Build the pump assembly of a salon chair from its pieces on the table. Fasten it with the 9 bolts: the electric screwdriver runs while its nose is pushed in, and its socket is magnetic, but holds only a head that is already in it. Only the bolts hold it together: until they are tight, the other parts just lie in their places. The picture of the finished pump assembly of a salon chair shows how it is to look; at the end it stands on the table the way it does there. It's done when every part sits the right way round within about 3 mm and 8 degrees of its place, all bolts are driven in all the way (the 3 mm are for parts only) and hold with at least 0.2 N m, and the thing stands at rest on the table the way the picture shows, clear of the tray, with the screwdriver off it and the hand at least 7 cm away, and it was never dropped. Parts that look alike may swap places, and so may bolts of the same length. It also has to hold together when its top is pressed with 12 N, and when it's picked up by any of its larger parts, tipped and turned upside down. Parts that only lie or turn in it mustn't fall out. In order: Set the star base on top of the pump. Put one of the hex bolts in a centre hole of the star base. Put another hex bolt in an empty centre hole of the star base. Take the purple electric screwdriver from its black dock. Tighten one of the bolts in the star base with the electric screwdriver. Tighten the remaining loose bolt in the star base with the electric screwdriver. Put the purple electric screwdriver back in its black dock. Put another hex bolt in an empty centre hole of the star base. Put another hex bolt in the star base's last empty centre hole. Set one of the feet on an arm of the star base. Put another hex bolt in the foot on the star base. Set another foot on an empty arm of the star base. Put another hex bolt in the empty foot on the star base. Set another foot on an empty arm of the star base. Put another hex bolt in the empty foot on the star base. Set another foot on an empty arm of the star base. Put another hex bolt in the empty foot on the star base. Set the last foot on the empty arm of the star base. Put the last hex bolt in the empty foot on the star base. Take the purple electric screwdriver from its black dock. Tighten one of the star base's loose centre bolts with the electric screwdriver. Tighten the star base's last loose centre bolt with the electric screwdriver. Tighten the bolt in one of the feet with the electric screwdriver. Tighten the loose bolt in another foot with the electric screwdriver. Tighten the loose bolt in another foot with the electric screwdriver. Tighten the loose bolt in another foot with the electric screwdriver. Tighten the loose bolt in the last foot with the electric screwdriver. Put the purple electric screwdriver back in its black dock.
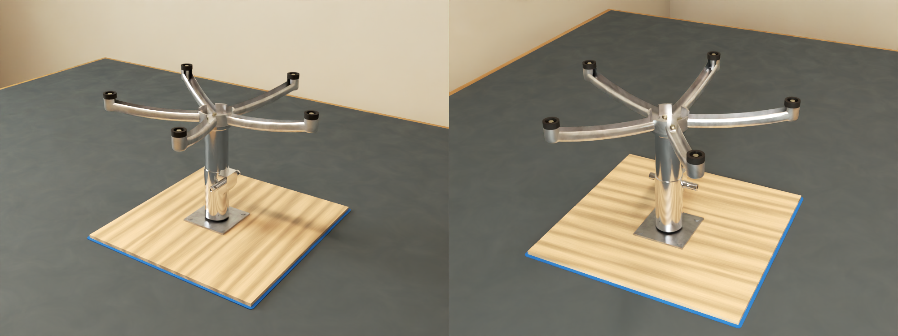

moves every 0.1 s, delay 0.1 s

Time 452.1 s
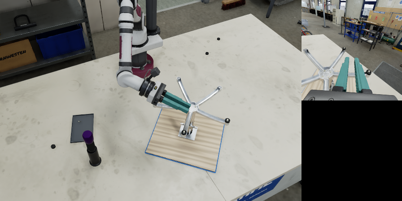C549 R534691407590528466468490406014

R517507549499487508500
R516510549499487507500
R516511550499487507500
R516511550499488508500
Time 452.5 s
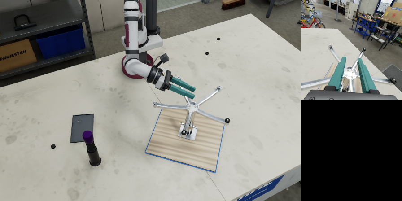C549 R541693427591538480485485402032

R517511550499488508500
R516510550499487508500
R515510550499487508500
R513512550498488507500
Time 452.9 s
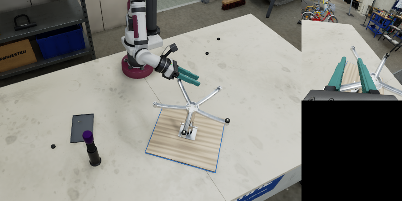C549 R548698448588548494503482402032

R514514550498488507500
R515514549499488508500
R515514548499488508500
R514515547499488507500
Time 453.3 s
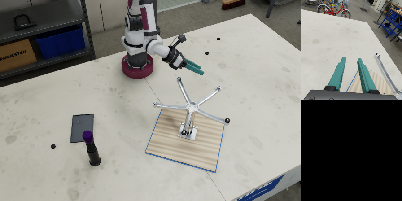C549 R554703469582557506521480404032

R514516547499488507500
R513517546499489507500
R513518547499489507500
R512519547499489507500
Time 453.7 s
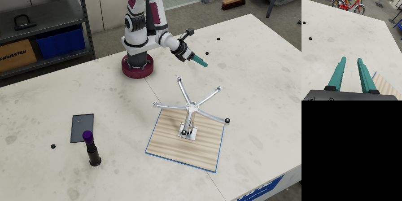C549 R560710489573566517538481409032

R512519547499489507500
R512518546499489507500
R512519546499489507500
R511520546499489507500
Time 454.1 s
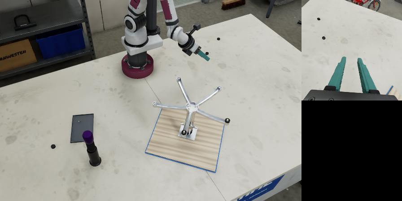C549 R566718508562574525553484417032

R512520546499489507500
R513521545500489507500
R514522544500489507500
R514521543499490507500
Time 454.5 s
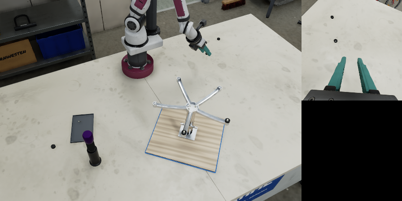C549 R571727527549581532567489426032

R514520543499490507500
R513520543499489506500
R511521540499490506500
R509521535500492505500
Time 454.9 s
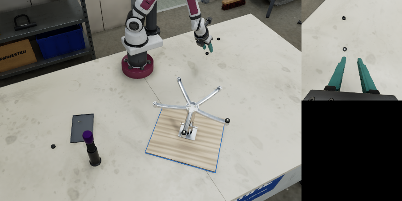C549 R577736546535586536578495438032

R507519526500494504500
R505517517500496502500
R503513510
R501509504
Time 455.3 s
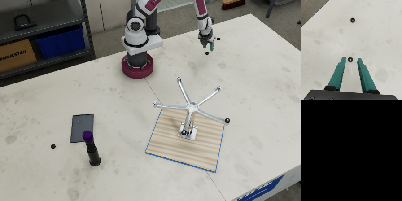C549 R580744557526589538584499445032

R500505501
hold
hold
hold
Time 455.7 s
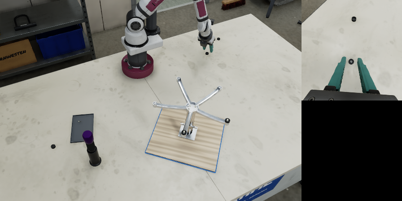C549 R580747558526589538584499445032

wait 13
R500501500
R501503500
R501505501
R500507501
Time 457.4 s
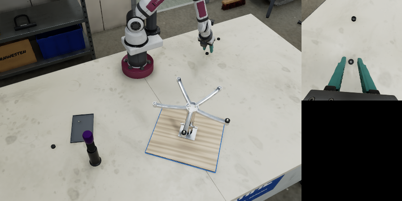C549 R580748558526588539584499445032

R500507501
R500507501
R500506500
R500504500
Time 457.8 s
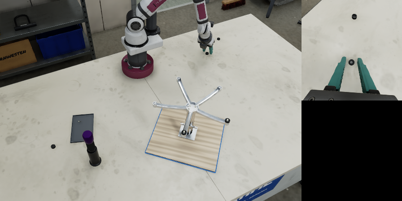C549 R580751559526589538584499445032

R500502500
hold
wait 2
R500500500500500500468
hold
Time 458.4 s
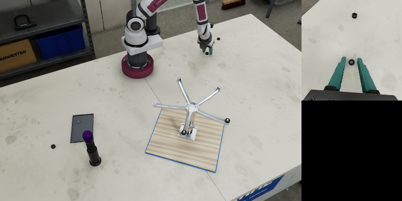C549 R580752559526589538584499445032

hold
hold
hold
hold
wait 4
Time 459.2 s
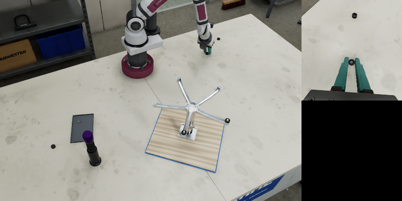C549 R580752559526589538584499445017

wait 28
R500499500
R500497500
R500494498
R499489495500501500500
R498484488500504500500
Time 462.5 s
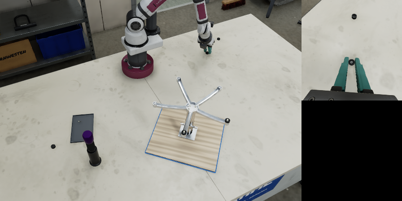C549 R580750558526588538584499445017

R497482480500506500500
R496480471500508500500
R495479464500510500500
R494478458499512501500
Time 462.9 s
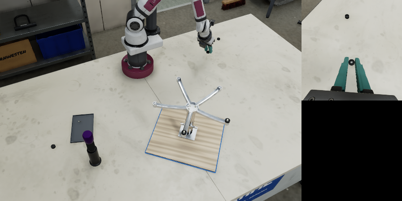C549 R579741548531588536578499437017

R494478456499513501500
R495479455499513501500
R494480455499513500500
R494481455499513500500
